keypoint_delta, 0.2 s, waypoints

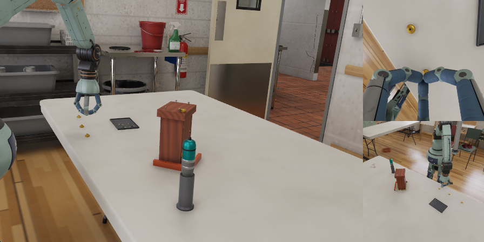R -360 417 1363, -3 100 -7, 93 0 -36, 3, tips 0 -10 132, 8 4 131, -8 4 131. Base. Camera 494, 2 29 96, 100 -6 0

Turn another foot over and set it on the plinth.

R472511529500500509509500509t500498501i502501501m498501501 B500500500
